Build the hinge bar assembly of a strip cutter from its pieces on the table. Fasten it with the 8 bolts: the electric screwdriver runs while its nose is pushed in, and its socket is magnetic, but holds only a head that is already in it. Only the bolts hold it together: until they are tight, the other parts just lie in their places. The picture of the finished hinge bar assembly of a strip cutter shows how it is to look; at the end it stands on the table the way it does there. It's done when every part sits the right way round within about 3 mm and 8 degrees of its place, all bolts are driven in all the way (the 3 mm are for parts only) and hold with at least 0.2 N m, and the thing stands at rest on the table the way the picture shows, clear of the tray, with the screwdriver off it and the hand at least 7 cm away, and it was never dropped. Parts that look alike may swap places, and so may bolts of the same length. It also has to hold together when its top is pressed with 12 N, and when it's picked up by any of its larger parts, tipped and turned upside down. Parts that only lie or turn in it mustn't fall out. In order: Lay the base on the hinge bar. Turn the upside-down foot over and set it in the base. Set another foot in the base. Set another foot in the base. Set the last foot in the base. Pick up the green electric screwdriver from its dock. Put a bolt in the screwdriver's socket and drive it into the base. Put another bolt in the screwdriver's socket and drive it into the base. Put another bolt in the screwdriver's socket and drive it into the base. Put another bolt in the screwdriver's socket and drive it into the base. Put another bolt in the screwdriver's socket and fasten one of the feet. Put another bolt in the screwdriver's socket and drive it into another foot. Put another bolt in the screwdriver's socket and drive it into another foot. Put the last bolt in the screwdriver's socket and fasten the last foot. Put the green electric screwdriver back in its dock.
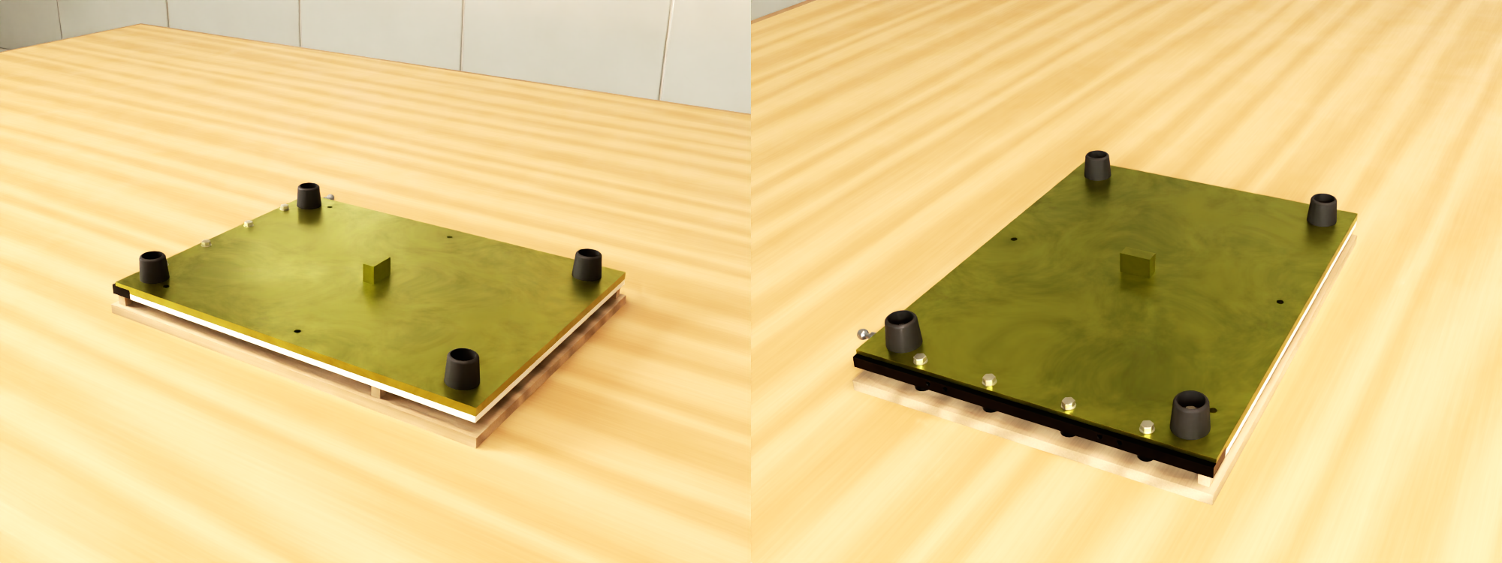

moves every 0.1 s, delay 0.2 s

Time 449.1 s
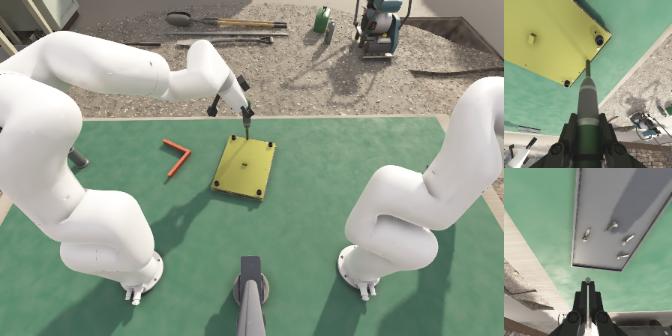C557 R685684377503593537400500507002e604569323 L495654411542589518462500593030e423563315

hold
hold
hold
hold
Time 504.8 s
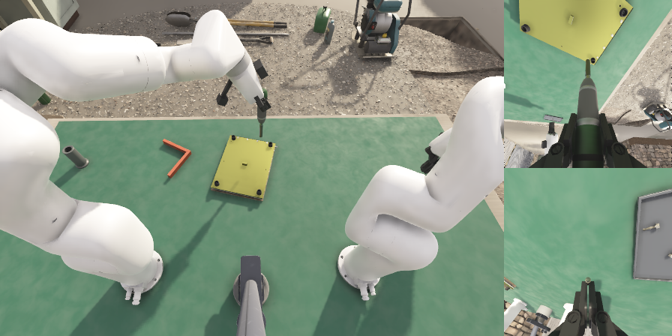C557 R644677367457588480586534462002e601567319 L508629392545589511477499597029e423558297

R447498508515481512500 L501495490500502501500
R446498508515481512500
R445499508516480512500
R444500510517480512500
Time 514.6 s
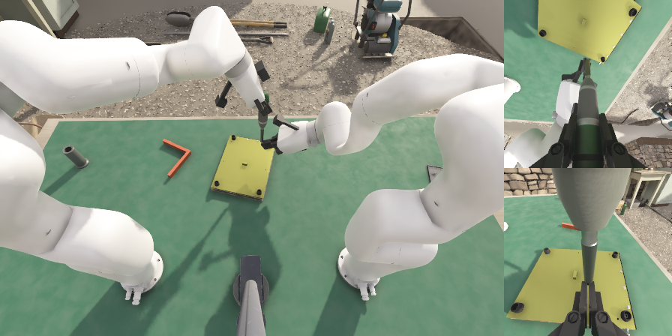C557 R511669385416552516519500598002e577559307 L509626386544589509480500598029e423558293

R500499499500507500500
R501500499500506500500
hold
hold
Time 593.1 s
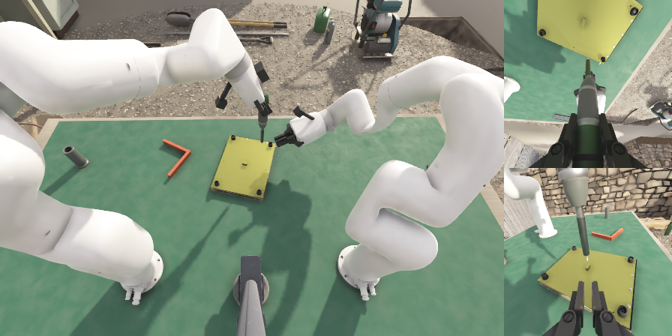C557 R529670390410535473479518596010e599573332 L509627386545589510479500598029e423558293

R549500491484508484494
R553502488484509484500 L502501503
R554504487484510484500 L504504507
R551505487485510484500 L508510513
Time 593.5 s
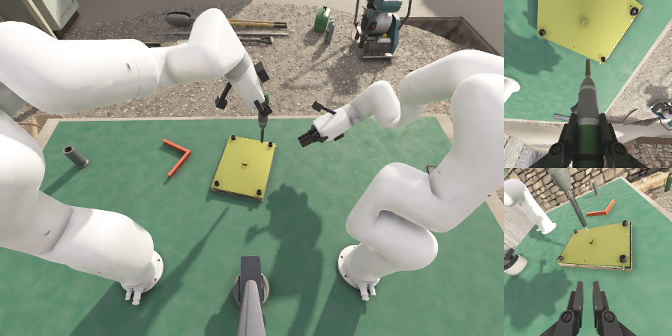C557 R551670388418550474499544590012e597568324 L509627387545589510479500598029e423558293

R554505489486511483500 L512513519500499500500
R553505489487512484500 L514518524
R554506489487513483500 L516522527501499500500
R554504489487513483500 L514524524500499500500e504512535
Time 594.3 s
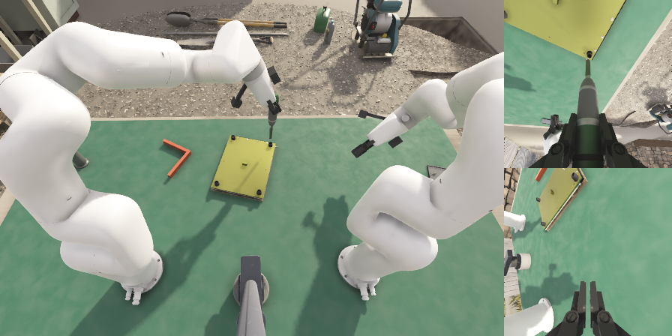C557 R598673378439576478556561556005e597563314 L518642403544589510478500597029e427564316

R552503487491516484500 L500506500
R553503487492518484500 L500503499
R550503490493517485500
R551505490493518485500
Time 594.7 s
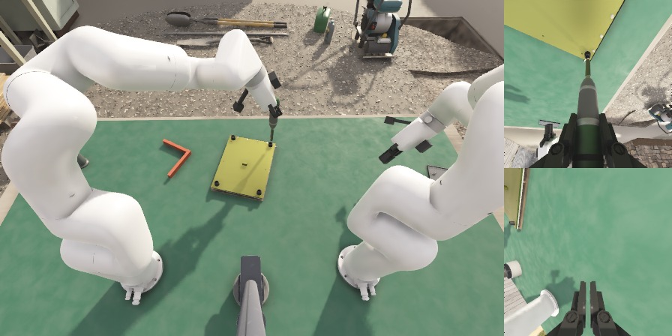C557 R621674372452586481580552530005e598563311 L519646403545589511477499597029e427565317

R553505490494519485500
R553505489495519485500
R553505490496519485500
R553506488497520485500
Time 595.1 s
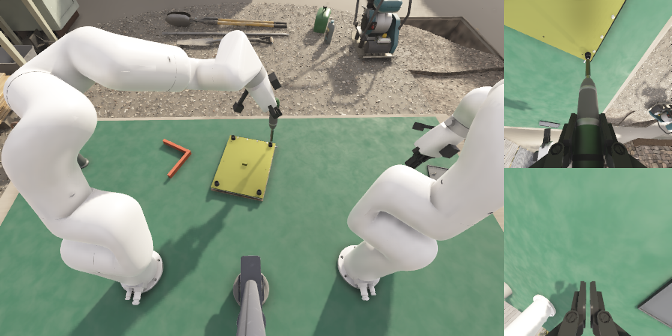C557 R643676368466593484594534502005e601563311 L519646403545589511477499597029e427565317

R554506487498520485500
R554505488499520486500
R550506488499519487500
R543509489500516488500
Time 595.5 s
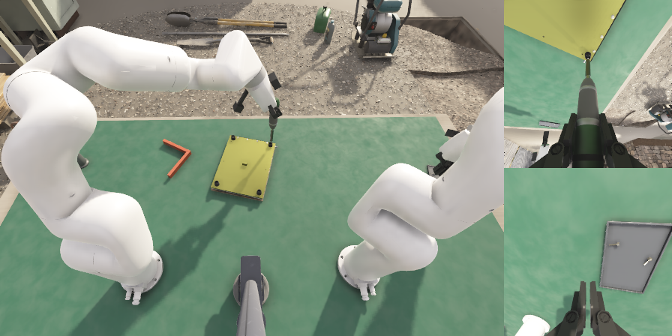C557 R666678363482598488595514472005e605565312 L519646403545589511477499597029e427565317

R534512492500513491500
R520516495500508494500
R511517498500504496500
R504515500
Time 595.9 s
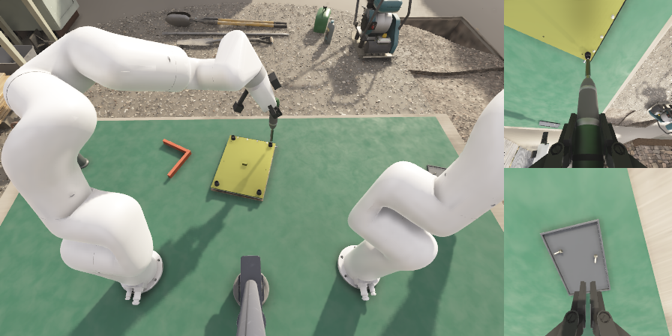C557 R681683358493599490588502453005e609568315 L519646403545589511477499597029e427565317

R501511501
R500506501501500500500
hold
hold
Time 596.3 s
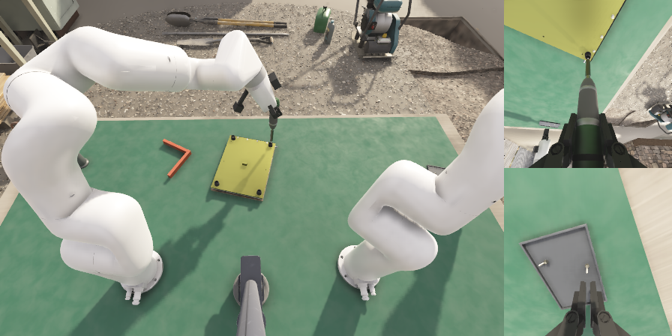C557 R683688358494599491588501452005e611569317 L519646403545589511477499597029e427565317

hold
hold
hold
hold
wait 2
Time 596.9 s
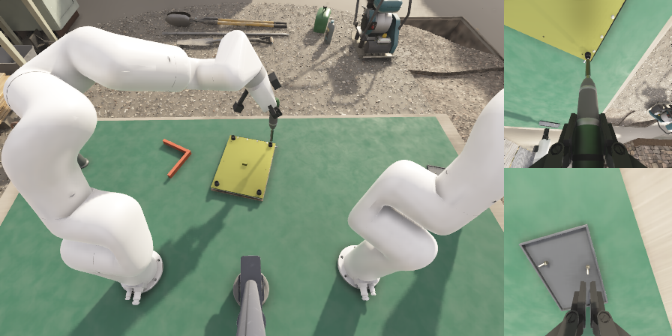C557 R683688359494599491588501452005e611569317 L519646403545589511477499597029e427565317

hold
hold
hold
hold
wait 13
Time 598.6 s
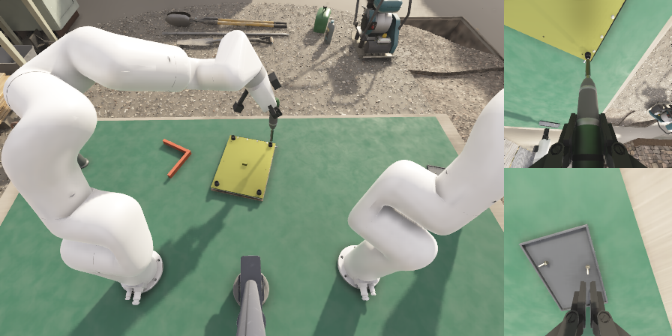C557 R683688359494599491588501452005e611569317 L519646403545589511477499597029e427565317

hold
hold
hold
hold
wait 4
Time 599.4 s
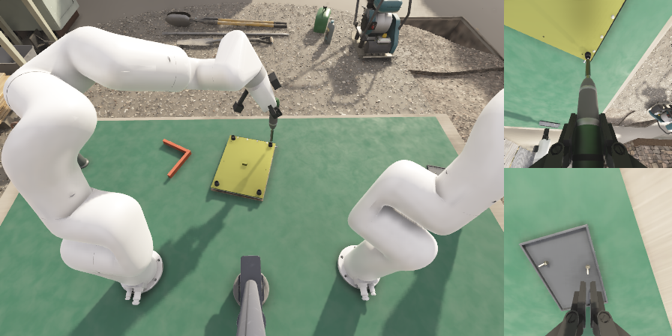C557 R683688359494599491588501452005e611569317 L519646403545589511477499597029e427565317

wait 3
Re502500497
R500502500 L500500500
R500504500 L499501500
R499507501 L499502499
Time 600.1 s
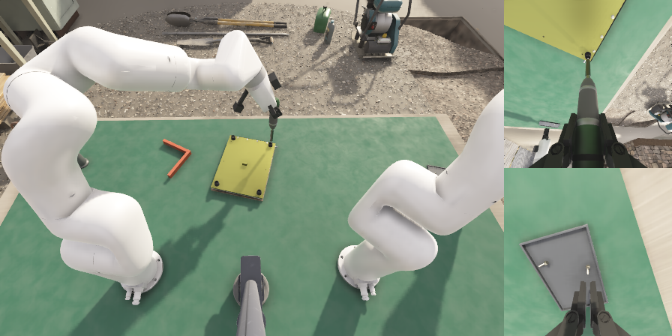C557 R683688358494599491588501452005e611569316 L519646403545589511477499597029e427565317

R500506500 L499502499
R500506499 L500501500
R500506500 L500502500
R499506500 L500503499
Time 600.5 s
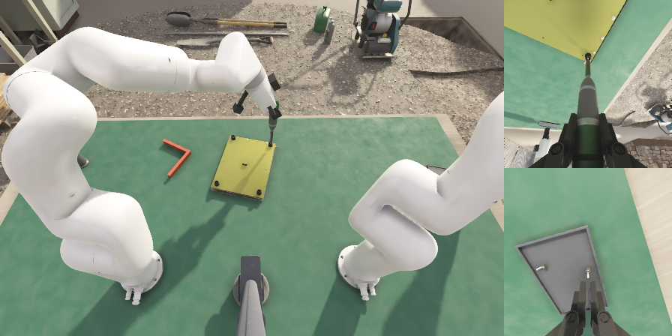C557 R683691359494599491588501452005e612570317 L518647403545589511478499597029e427565318

R499503501 L500503499
R500502500 L500501500
R500503500 L499501500
L499501500
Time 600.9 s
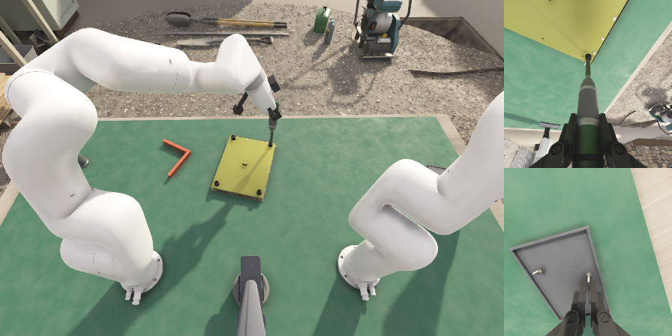C557 R682693359494599491588501452005e613571318 L519648403545589511477499597029e427565318

R501501500 L499502500
R501502500
hold
R500502501 L500503500
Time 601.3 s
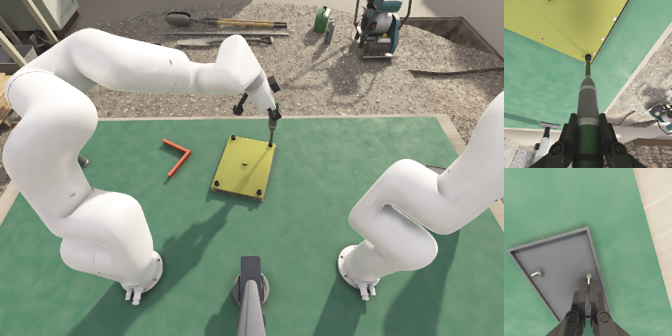C557 R683694359494599491588501452005e614571318 L518648403545589511478499597029e427565318

R501501501
hold
hold
R500501500
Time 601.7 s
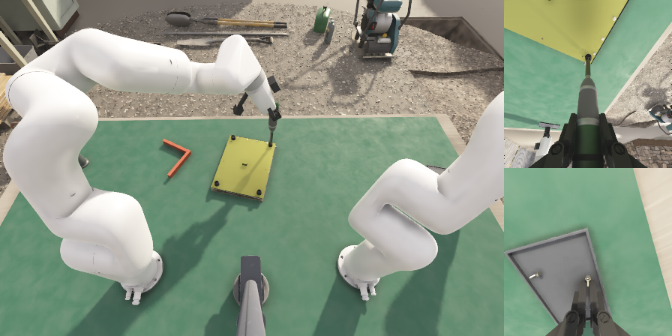C557 R683694359494599491588501452005e614572319 L519649403545589511477499597029e427565318

hold
hold
hold
hold
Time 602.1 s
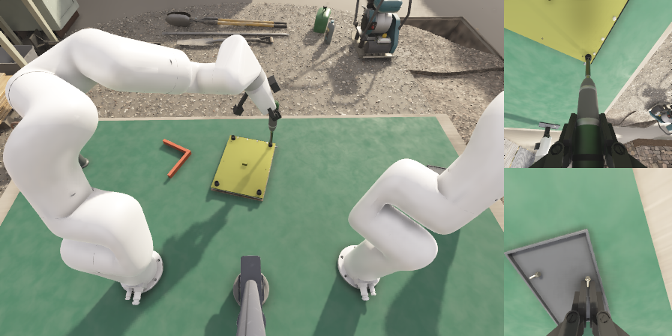C557 R683694359494599491588501452004e614572319 L519649403545589511477499597029e427565318

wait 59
R500501500500500500495 L499502500
L500501499
L500500499
L500498500
hold
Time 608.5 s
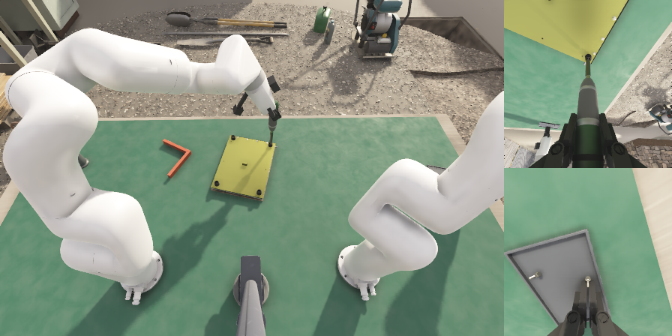C557 R683694359494599491588501452003e614572319 L518648403545589511477499597029e427565318

hold
hold
L500500500
R500499499
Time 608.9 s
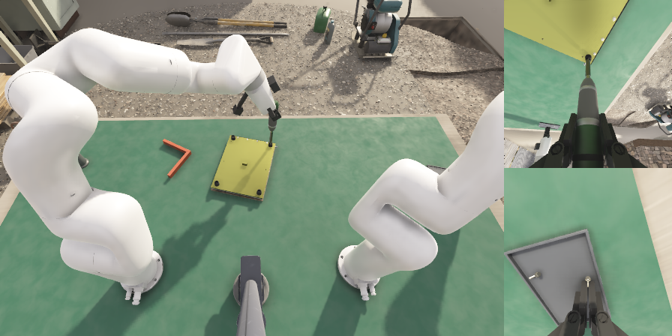C557 R683694359494599491588501452002e614572319 L518648403544589511477499597029e427565318

R500496499 L500502499
R501491499
R501486500 L500501500
R500485501
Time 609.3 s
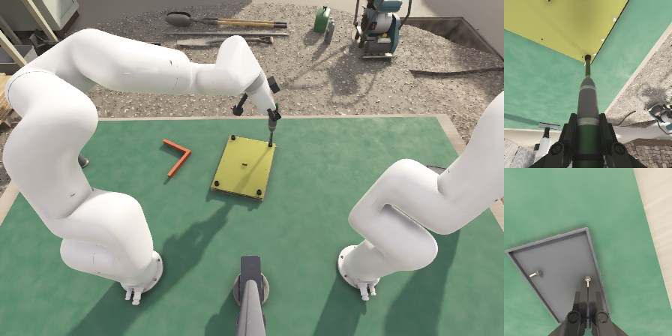C557 R683693359494599491588501452002e613571318 L518649403544589511477499597029e427565318

R500484502
R499486501
R500488501
R500493501
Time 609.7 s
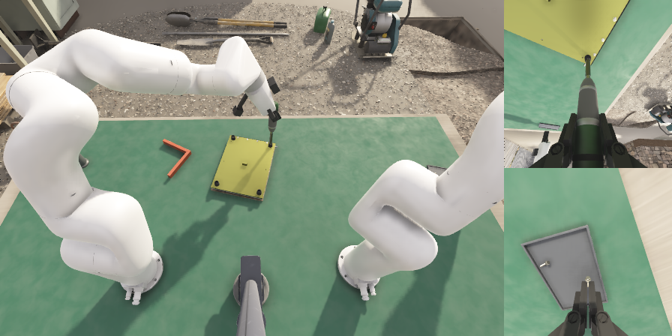C557 R683686359495599491588501452002e611569316 L518649403544589511478499597029e427565318

hold
hold
hold
R500500500
hold
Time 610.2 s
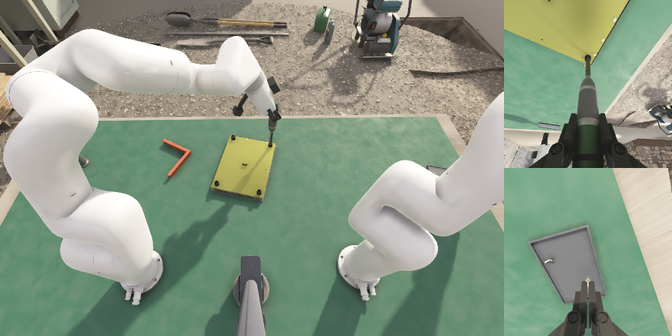C557 R683684359494599491588501452002e610568315 L518649403545589511477499597029e427565318

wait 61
L500500500
L500501500
L500502500
hold
L500501500
L500501500
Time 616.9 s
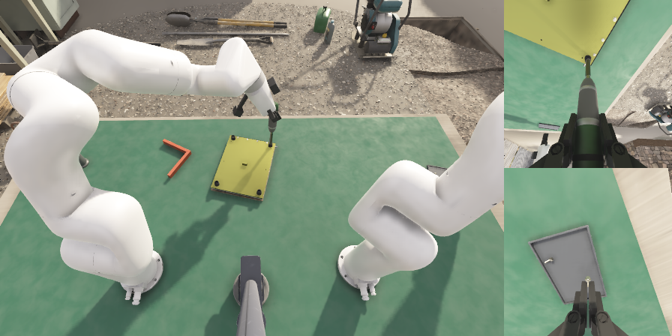C557 R683684359494599491588501452002e610568315 L518650403545589511477499597029e428566318

L500501500
L500501500
hold
L500502501
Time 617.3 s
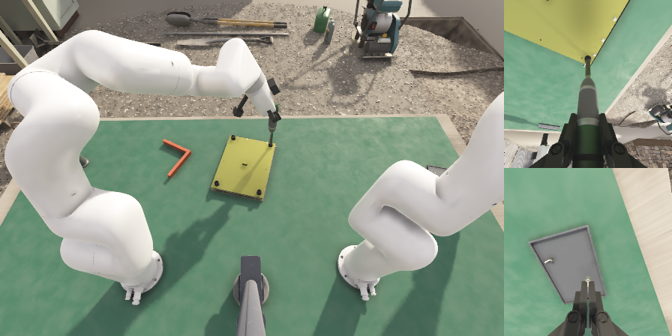C557 R683684359494599491588501452002e610568315 L519651403545589511477499597029e428566319

L500502502
hold
L499502500
L499502498
L501502498
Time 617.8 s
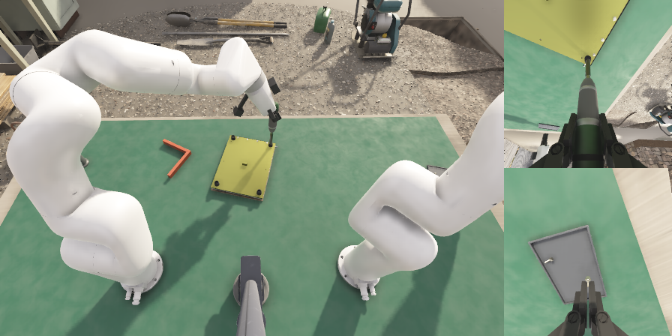C557 R683684359494599491588501452002e610568315 L519651403544589511478500597029e428566319

L503502498
L502502500
L500502502
L499502501
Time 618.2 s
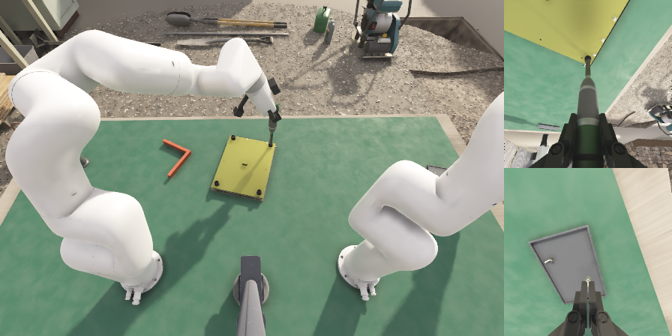C557 R683684359494599491588501452002e610568315 L519651403544589511477499597029e428566319

hold
L500502499
L499503499
L499505499
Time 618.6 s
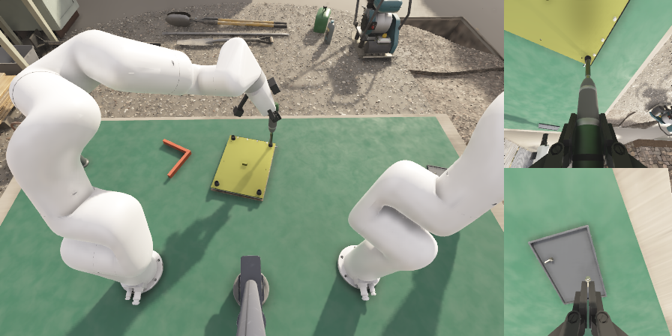C557 R683684359494599491588501452002e610568315 L519651403544589511477499597029e428566319

L499506499
L499506499
hold
hold
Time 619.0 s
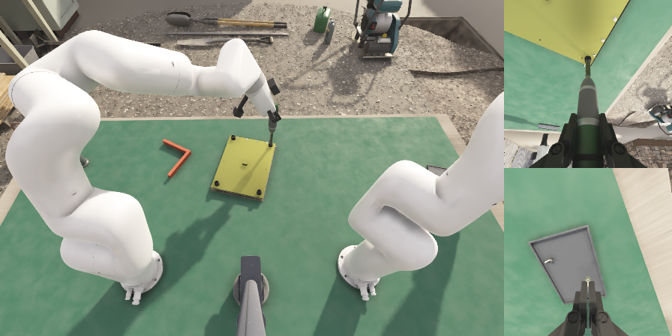C557 R683684359494599491588501452002e610568315 L518651403545589511477499597029e428566319

L499505499
hold
hold
hold
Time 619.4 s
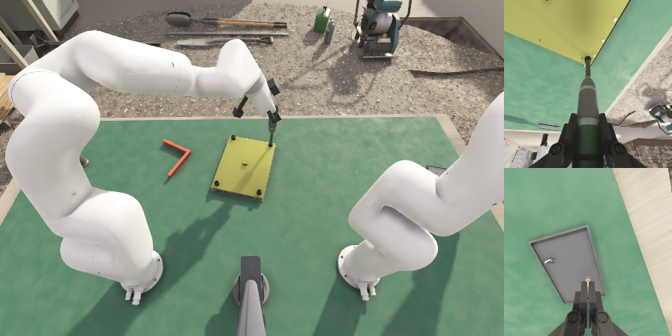C557 R683684359494599491588501452002e610568315 L518651403545589511477499597029e428566319

hold
hold
hold
hold
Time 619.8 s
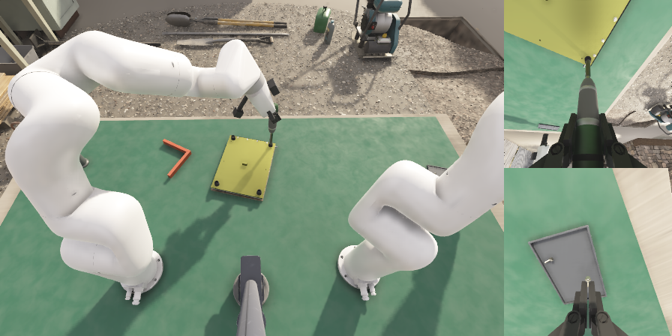C557 R683684359494599491588501452002e610568315 L518651403545589511477499597029e428566319

hold
hold
hold
hold
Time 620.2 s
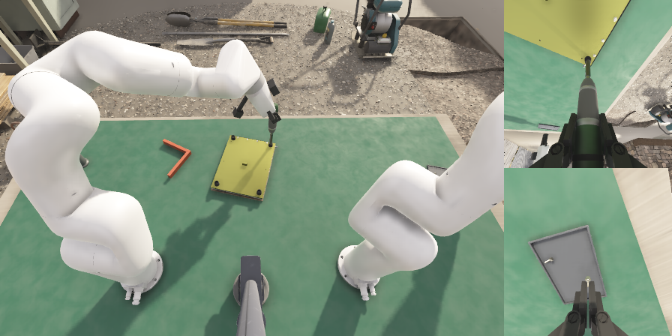C557 R683684359494599491588501452002e610568315 L518651403545589511477499597029e428566319

hold
hold
L499505499
L499506499
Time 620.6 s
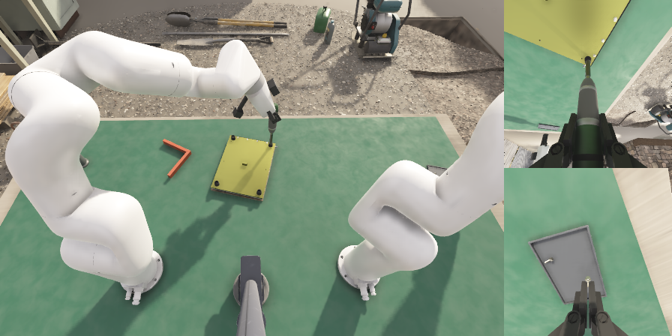C557 R683684359494599491588501452002e610568315 L518651403545589511477499597029e428566319

hold
hold
hold
hold
